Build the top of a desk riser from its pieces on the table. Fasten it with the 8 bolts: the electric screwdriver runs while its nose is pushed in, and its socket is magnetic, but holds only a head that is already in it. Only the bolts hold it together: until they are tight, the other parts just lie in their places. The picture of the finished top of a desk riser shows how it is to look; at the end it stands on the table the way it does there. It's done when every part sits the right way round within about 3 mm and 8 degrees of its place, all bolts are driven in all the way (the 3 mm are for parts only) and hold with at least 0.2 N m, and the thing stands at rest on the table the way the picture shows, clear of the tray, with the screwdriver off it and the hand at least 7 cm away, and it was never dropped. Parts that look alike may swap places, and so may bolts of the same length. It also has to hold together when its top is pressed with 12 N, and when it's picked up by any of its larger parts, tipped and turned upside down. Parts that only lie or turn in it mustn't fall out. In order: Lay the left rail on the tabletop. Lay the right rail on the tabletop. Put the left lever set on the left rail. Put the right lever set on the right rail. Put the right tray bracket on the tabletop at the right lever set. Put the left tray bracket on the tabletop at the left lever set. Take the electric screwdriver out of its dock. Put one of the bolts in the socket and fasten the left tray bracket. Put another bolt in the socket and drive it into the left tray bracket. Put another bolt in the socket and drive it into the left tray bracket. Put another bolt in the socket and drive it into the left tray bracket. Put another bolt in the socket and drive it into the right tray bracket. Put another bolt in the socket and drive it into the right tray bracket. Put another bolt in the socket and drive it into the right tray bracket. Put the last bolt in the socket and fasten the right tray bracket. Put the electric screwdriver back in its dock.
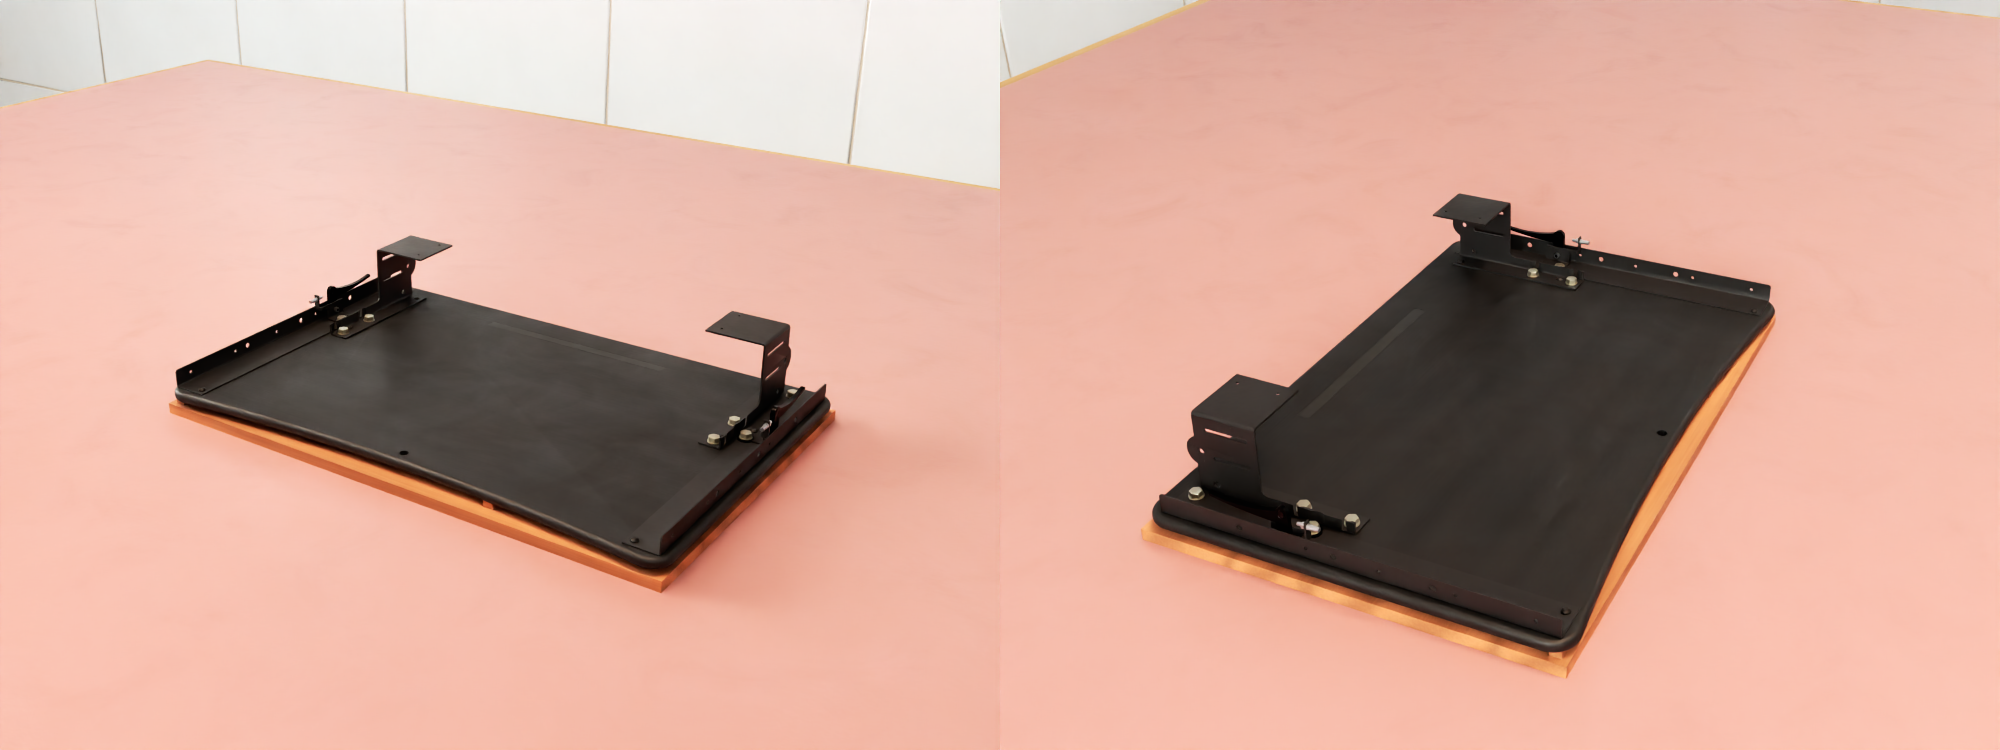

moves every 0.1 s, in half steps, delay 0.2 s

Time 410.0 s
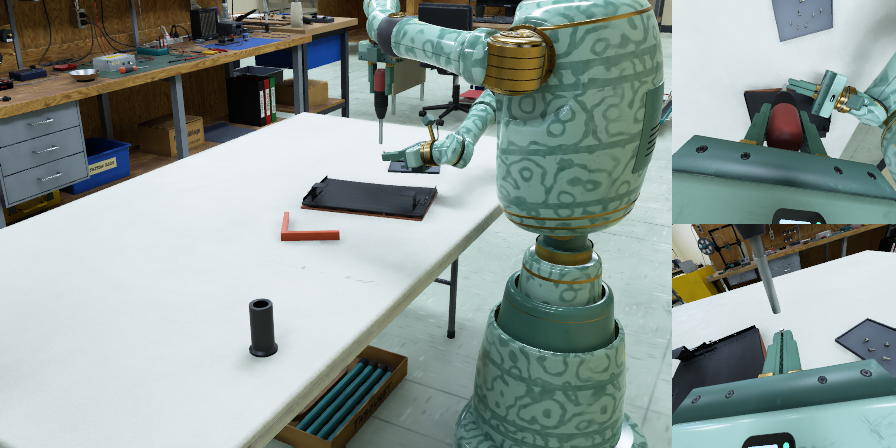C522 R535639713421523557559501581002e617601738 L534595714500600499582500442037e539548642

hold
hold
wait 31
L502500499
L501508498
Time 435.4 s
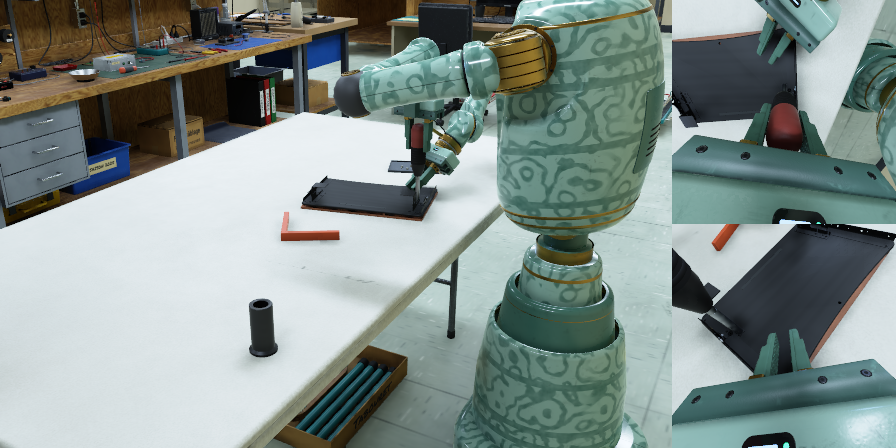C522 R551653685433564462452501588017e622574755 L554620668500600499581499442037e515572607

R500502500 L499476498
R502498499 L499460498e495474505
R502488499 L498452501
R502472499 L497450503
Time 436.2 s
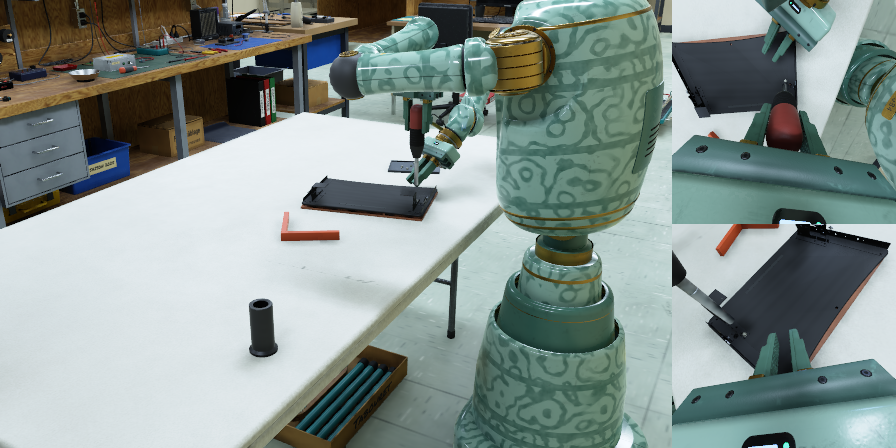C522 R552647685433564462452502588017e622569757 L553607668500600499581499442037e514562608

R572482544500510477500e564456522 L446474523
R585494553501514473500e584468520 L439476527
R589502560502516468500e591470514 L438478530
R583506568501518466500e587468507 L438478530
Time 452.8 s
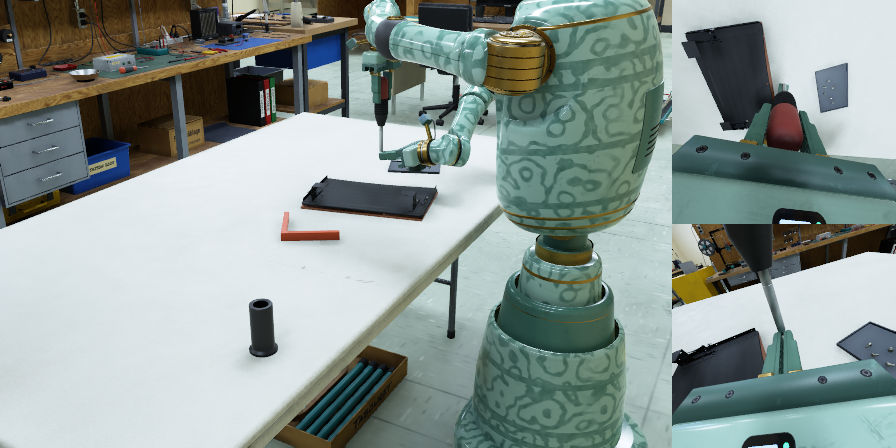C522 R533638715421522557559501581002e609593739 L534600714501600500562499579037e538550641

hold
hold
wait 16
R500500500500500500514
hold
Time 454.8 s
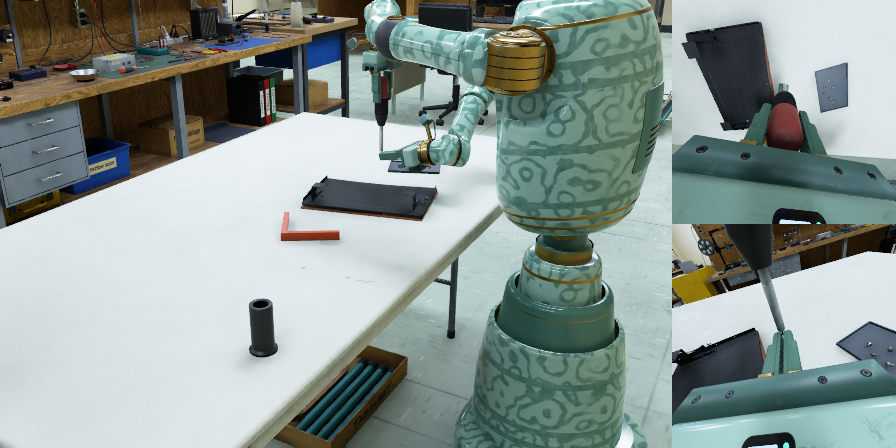C522 R533638715421522557559501581002e609593739 L534600714501600500562499579037e538550642

hold
R507496494
R514496490
R520496484501498498500 L501494498
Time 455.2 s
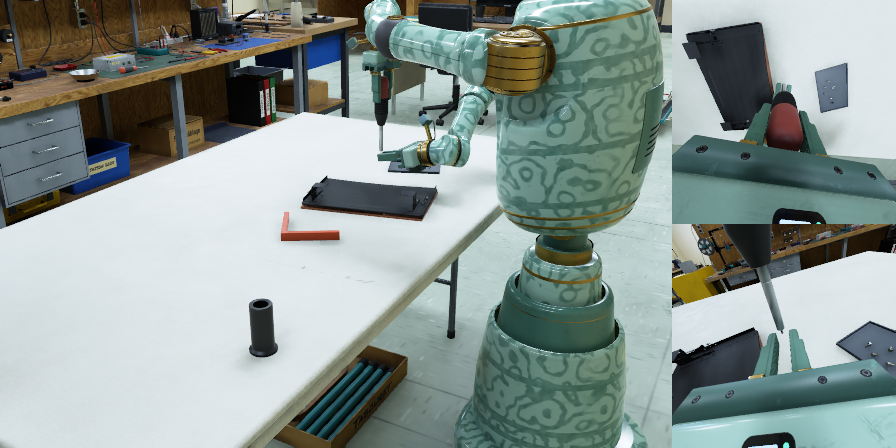C522 R533639715421522557559501581016e609593739 L534600714501600500562500579037e538550642

R525496479500496494500 L501492498
R526496474499490488500 L502484493500502500500
R524500473497484480500 L505472488500508500500
R519504472497478476500 L510456476500520500500
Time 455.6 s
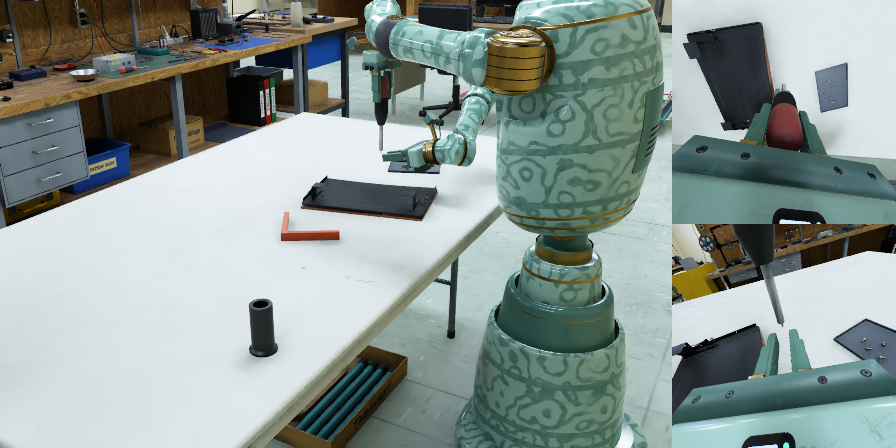C522 R537638712421524556557500582016e610594740 L534600714501600500562500579037e537549641

R515506471496472472500e486444525 L517442462500530500500
R513506472496470470500 L521436447500542500500
R513506472496468472500 L524436435500552500500
R513506472495464474500 L525448427500562500500
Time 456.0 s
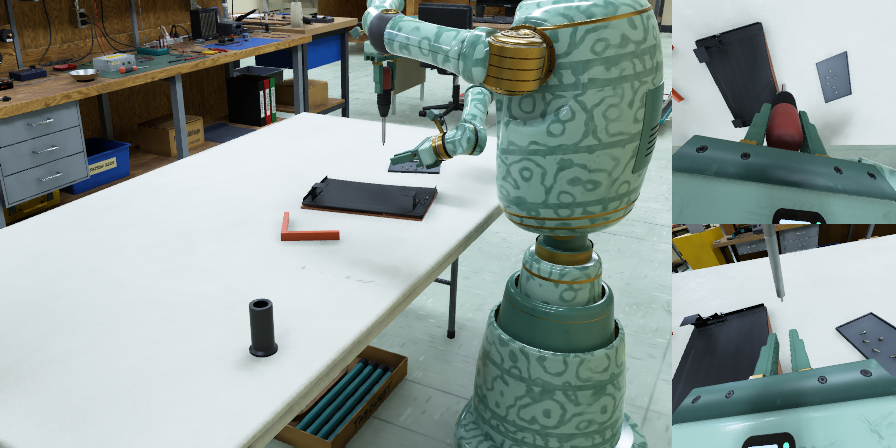C522 R541639706418537545546494589016e610587744 L535593711501600500569500572037e533545637

R513504473496462476500 L526462420498568501500
R515504473494462479500e517454524 L529478415498572501500
R515504471495462483500e534476526 L529492417498570499500
R515504471494460487500e540484526 L531510415498572499500
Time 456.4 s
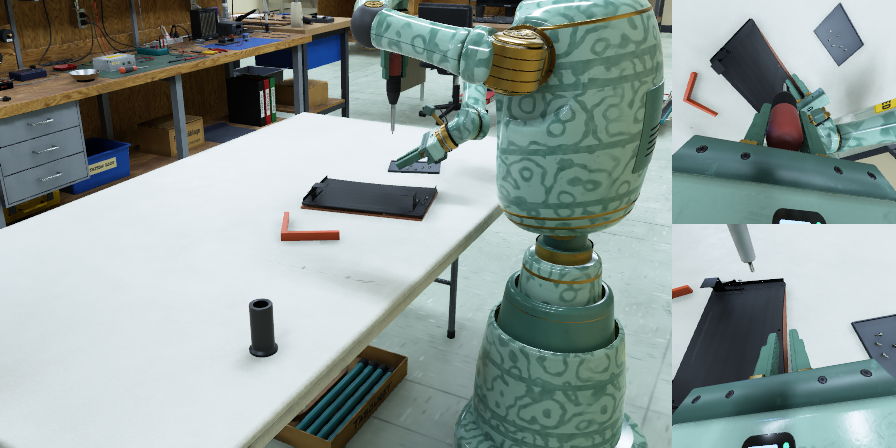C522 R544641700419554523521490597016e608573749 L541582697500600501592500539037e523541625

R515504471493458489500e540486524 L529524415498570499500
R514502469492456492500e539488522 L528542420498566499500
R514500469493458496500 L525558427498560499500
R513504473491460498500 L521566442498548501500
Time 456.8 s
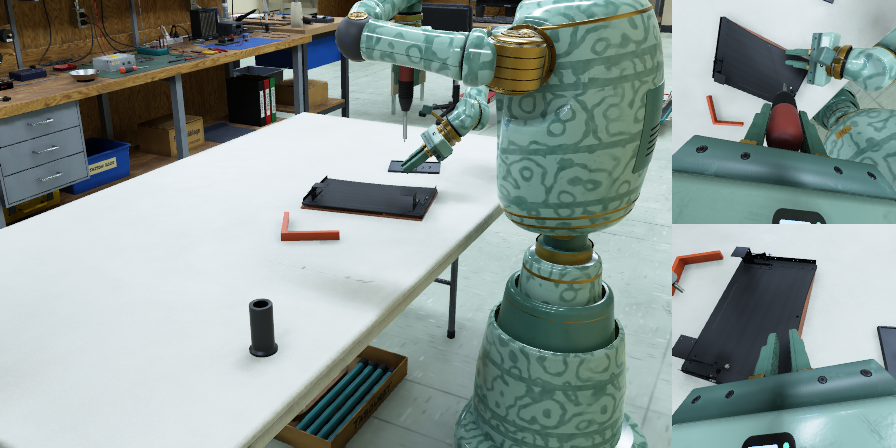C522 R547642693424564494487493599016e615569754 L548583677500600500598500481037e516546614

R512510476492464500500 L515566456500536500500e497576474
R510522483494474500500 L510562470499524498500
R509532487496484499500 L507554481499514498500
R506534492498490501500 L502546491498508501500
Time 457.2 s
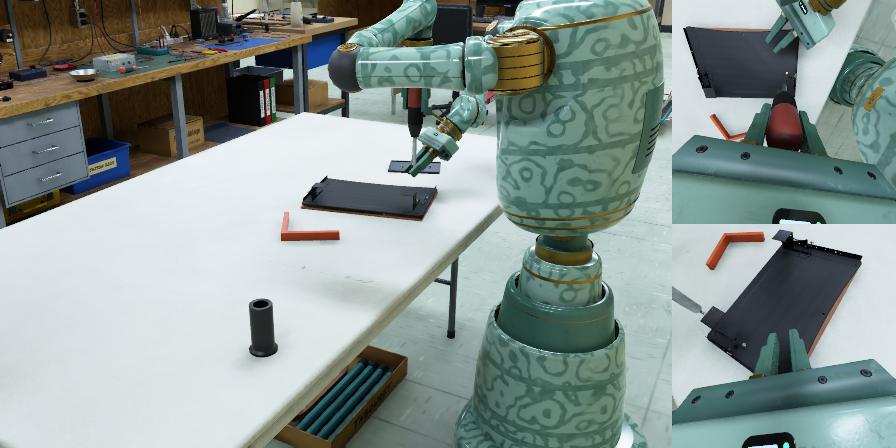C522 R550643687430565469459499591016e619566756 L552596664499600500585500448037e513561606

R501532498 L499540496
R501526502 L500536500
R501518502 L502532499
R500510500 L502522499e508532498
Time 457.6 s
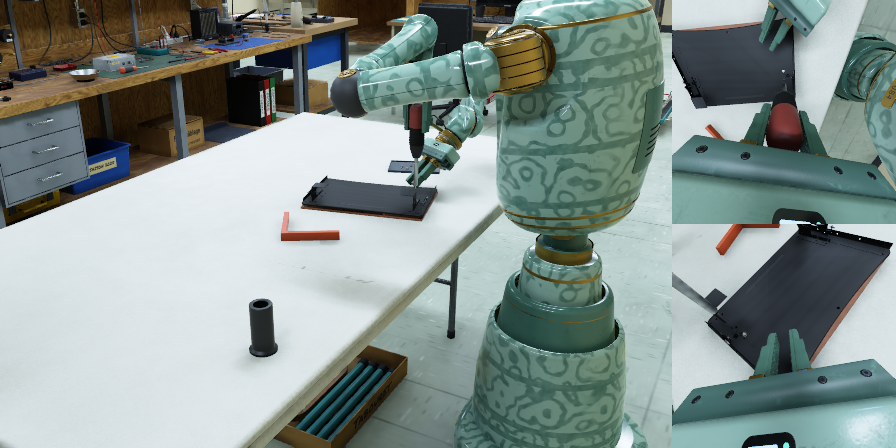C522 R551649685433564462452501587016e620571755 L553606662500600499581500442037e514572603

R500504500 L502512499
R500504500 L504506499
L502500499
hold
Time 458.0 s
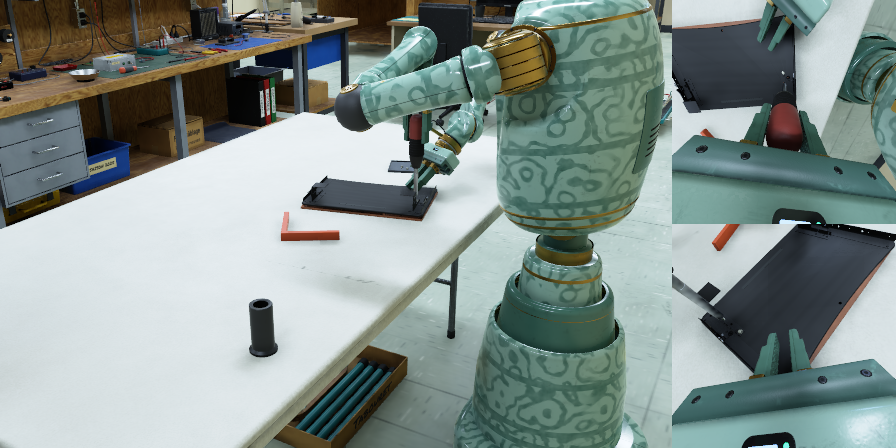C522 R551653685433564462452501587016e620573755 L553613662500600499581499442037e516578603

L500498500
hold
hold
hold
hold
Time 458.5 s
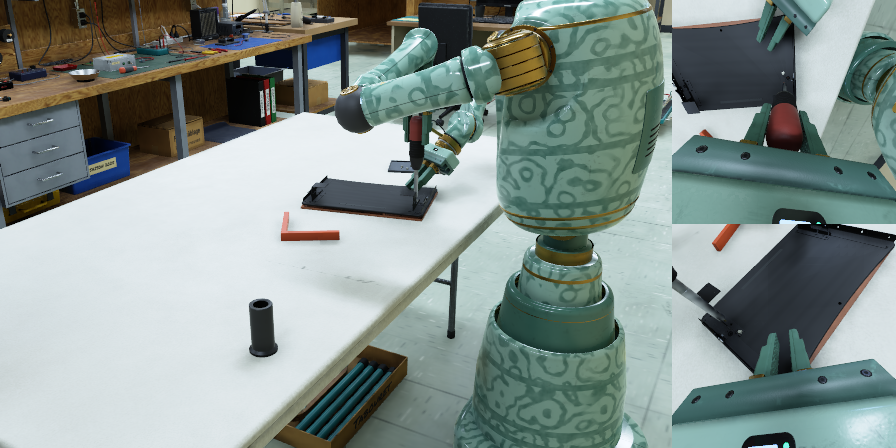C522 R551653685433563462452501587016e620573755 L553614662500600499581500442037e516579603

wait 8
L499500498
L498504499
L499506498
L500506500
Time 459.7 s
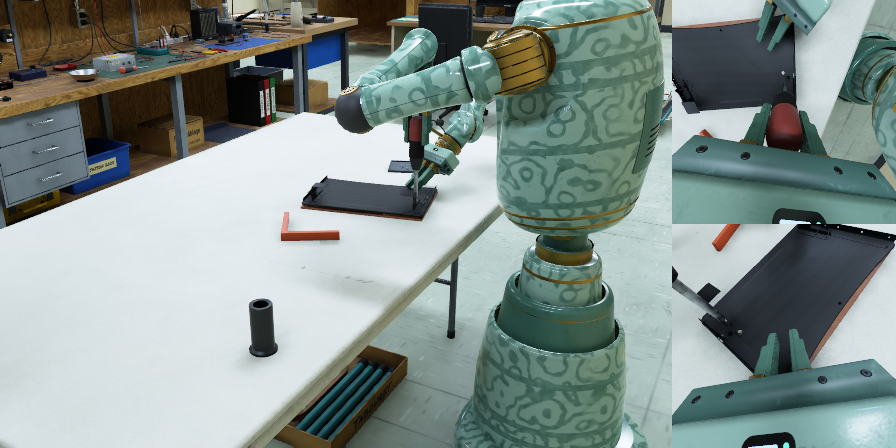C522 R551653685433563462452501587016e620573755 L553614662500600499581500442037e516579603

L502506499
L502504501
L502504501
L500504500
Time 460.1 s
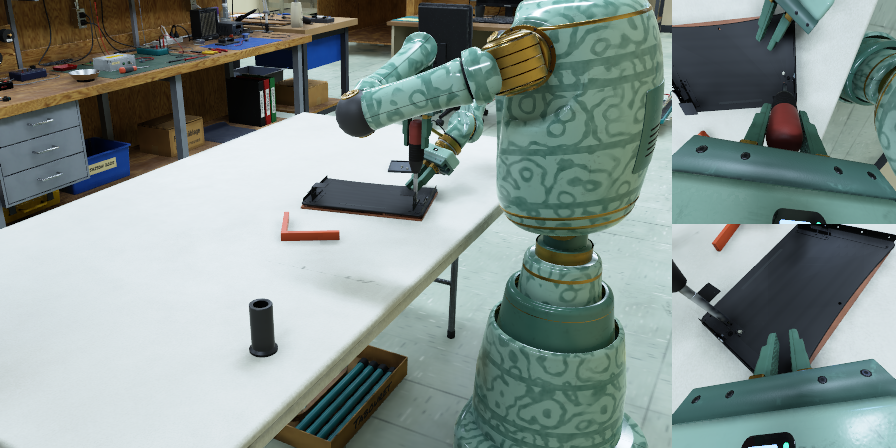C522 R551653685433563462452501587016e620573755 L552616662500600499581500442037e516581602

L500502500
L500502500
hold
hold
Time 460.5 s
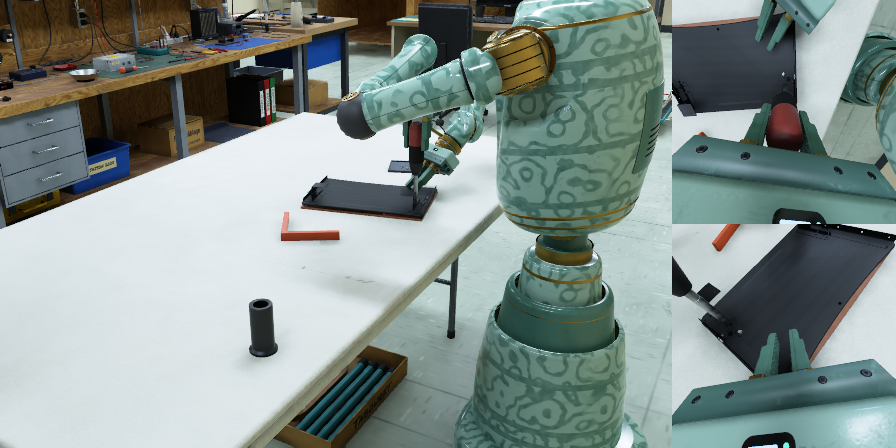C522 R551653685433563462452501587016e620573755 L553617662500600499581500442037e517582602

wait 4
L500500500
L500504500
L502506499
L502508499
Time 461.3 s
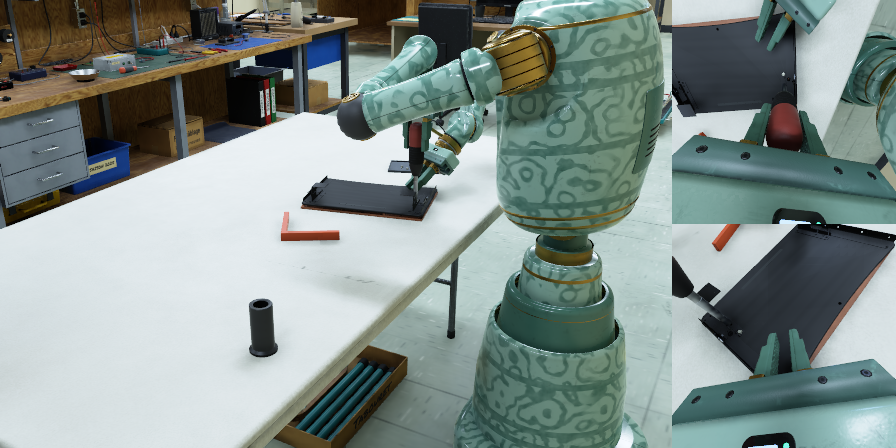C522 R551653685433563462452501587016e620573755 L553618662500600499581500442037e517582602

L500510500
L500510500
L499510498
L499510498
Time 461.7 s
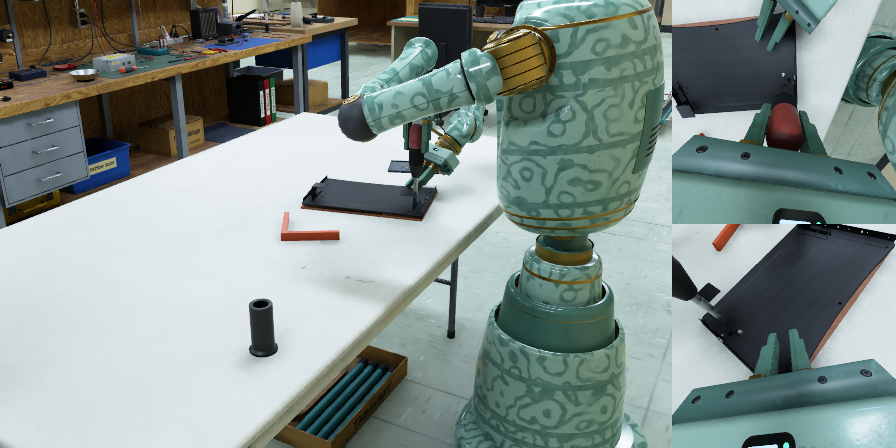C522 R551653685433563462452501588016e620573755 L553619662500600499581500442037e517583602

L498510501
L500512500
hold
L499512498
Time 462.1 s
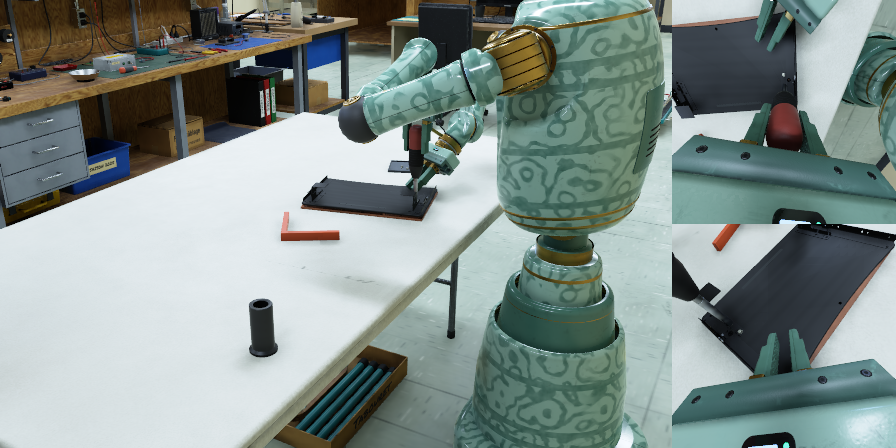C522 R551653685433563462452501588016e620573755 L553619662500600499581500442037e517584601

hold
hold
hold
hold
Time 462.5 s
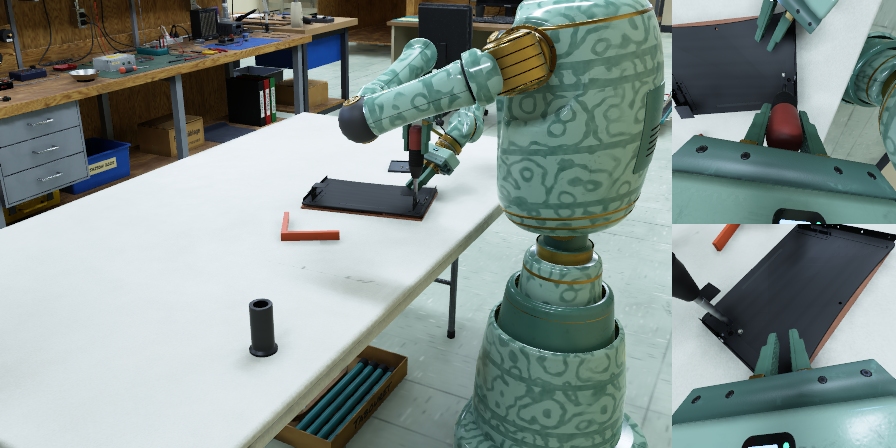C522 R551653685433563462452501587016e620573755 L552619662500600499581500442037e517584601

hold
hold
hold
hold
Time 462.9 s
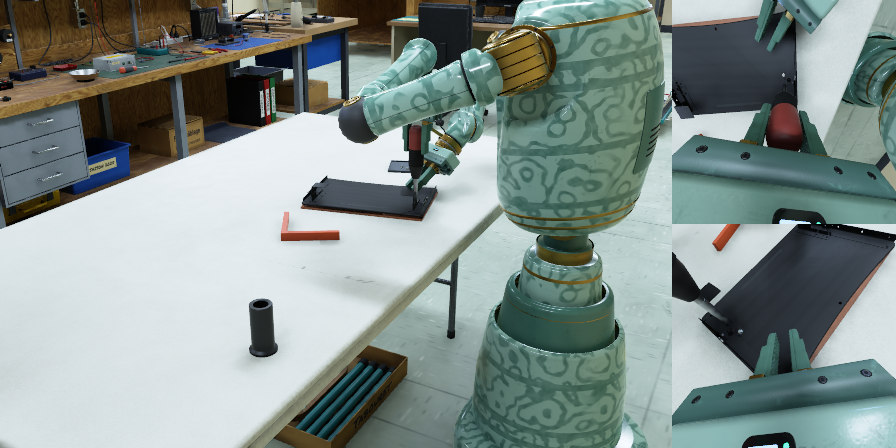C522 R551653685433563462452501587016e620573755 L552619662500600499581500442037e518584601

hold
hold
hold
hold
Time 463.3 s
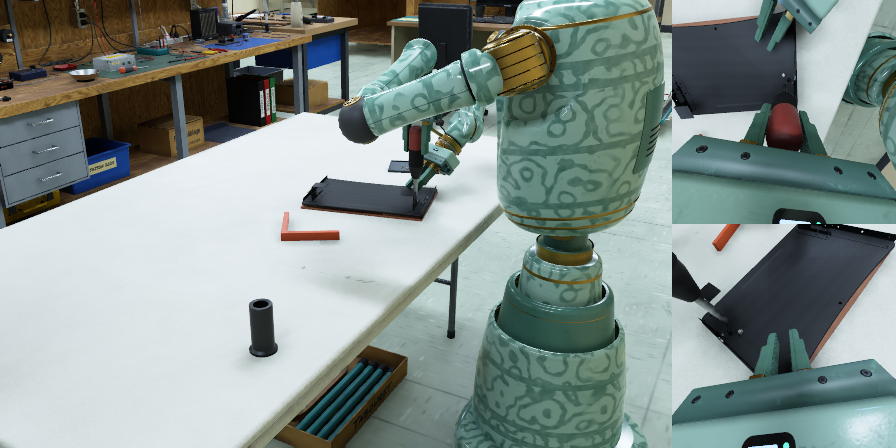C522 R551653685433563462452501587016e620573755 L552620662500600499581500442037e518584601

hold
hold
hold
hold
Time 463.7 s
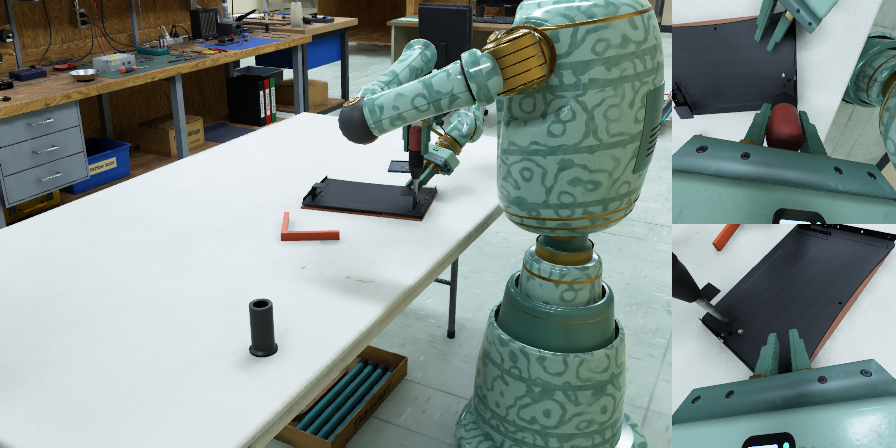C522 R551653685433563462452501587016e620573755 L552620662500600499581500442037e518584601

hold
hold
hold
L500506500500500500500
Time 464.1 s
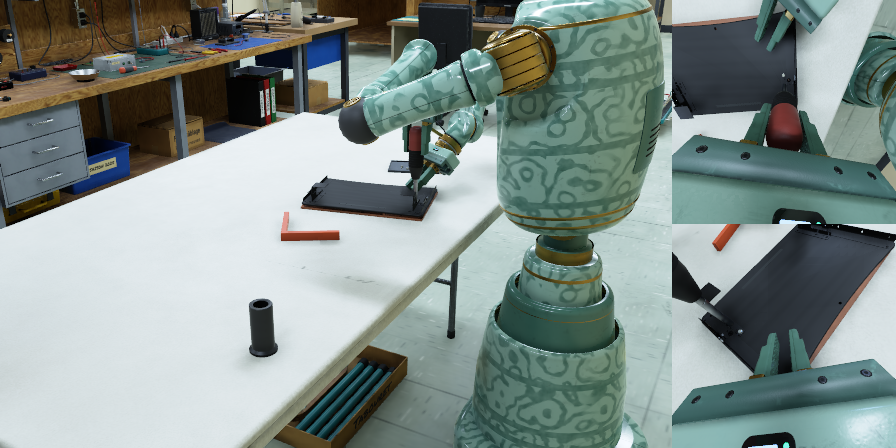C522 R551653685433563462452501587016e620573755 L552620662500600499581500442037e518584601

hold
hold
hold
hold
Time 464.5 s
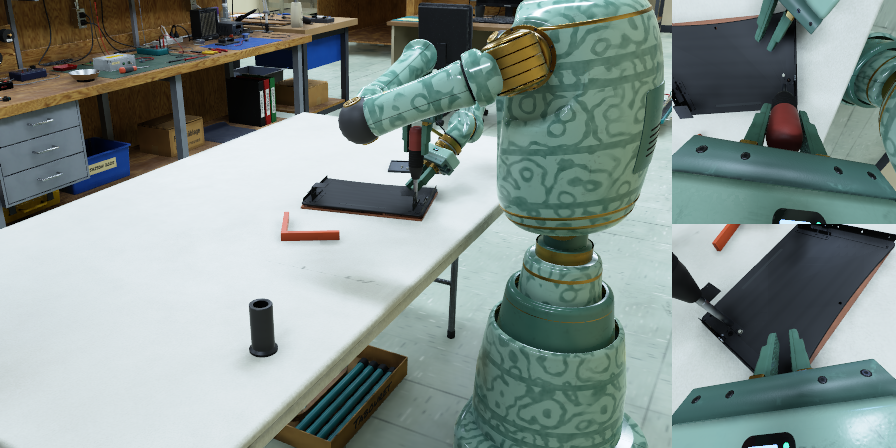C522 R551653685433563462452501587016e620573755 L552620662500600499582500442037e518584601

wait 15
L500504500
L500500500
L500492500
L499484498
R500502500 L500472500
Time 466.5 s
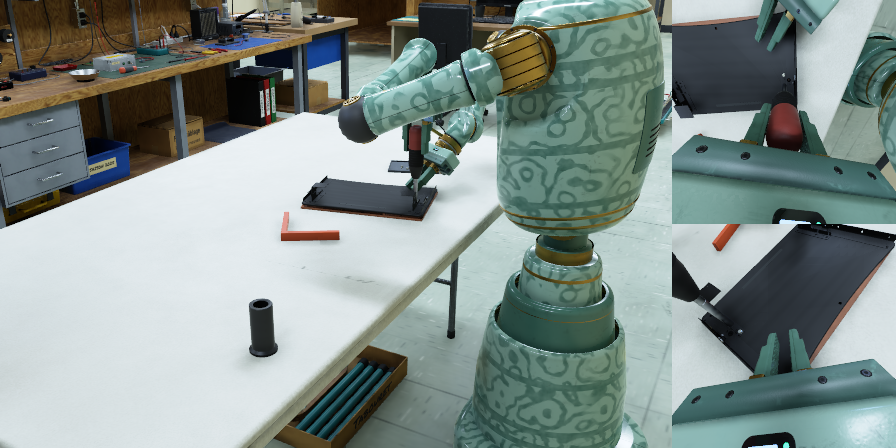C522 R551653685433563462452501587016e620573755 L552619662500600499582499442037e517584601

R502498499 L502458499
R502486499 L501452502e490462509
R502468501 L495450504
R501458504495506495500 L486452508
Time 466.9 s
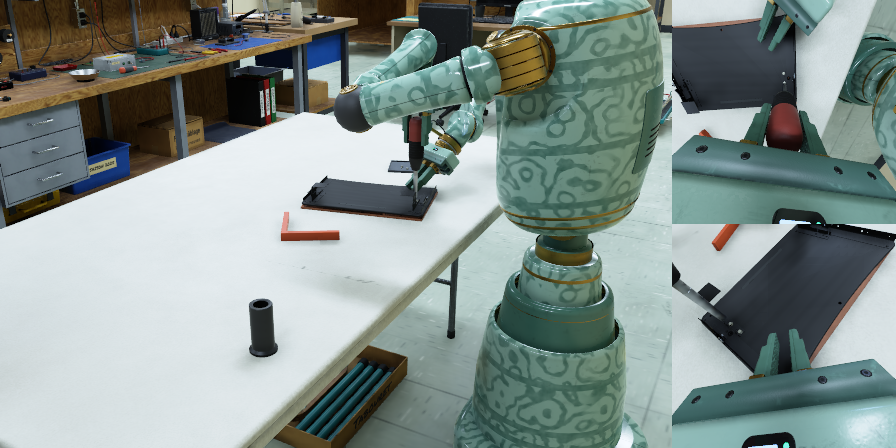C522 R551653685433564462452501588016e620573755 L552614662500600499582500442037e516578602

R502456508489512491500 L475452515
R502468516481522483500 L463460523
R502482522472532474500 L454468529e495466505
R501494525467540470500 L447476533
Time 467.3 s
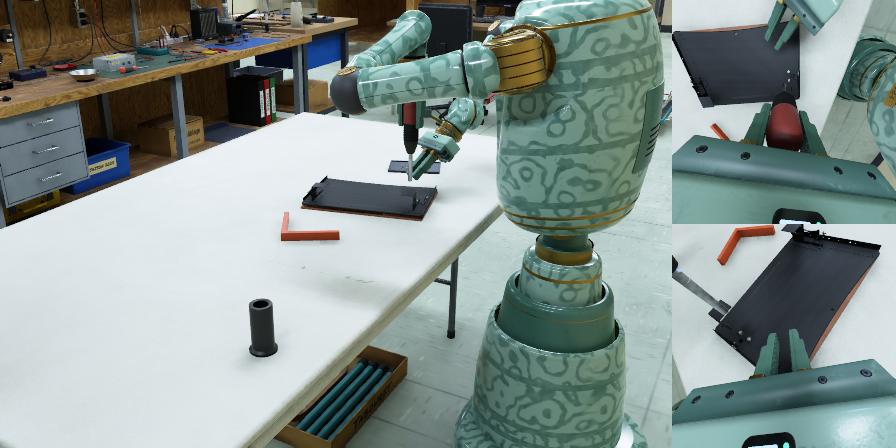C522 R552644686434565463457508590016e621566757 L548603665500600499582499442037e514570604

R502500529464546466504 L441480535
R504504530464550466500 L440480537
R502504529464552466500 L440478539
R502506529464552466497 L440478539e506478521
